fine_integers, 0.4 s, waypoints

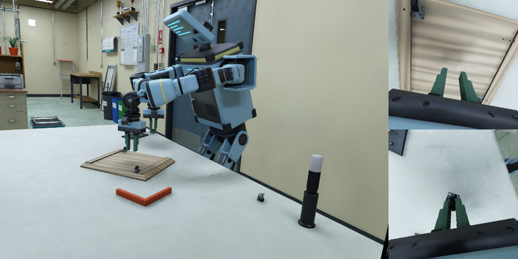R 400 -2 83, 0 0 -100, -94 35 1, 11. L 622 262 77, -1 0 -100, 59 -81 0, 26. Base. Camera 1049 1388 419, -54 -82 -20, -84 54 6
40010,-248,8275,17939,-25782,-92,1115,62178,26239,7695,-29873,-9657,90,2627,0,0,0

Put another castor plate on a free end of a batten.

39990,-236,8296,17939,-25783,-87,29,62147,26239,7718,-29879,-9656,85,2627,2076,6630,-18
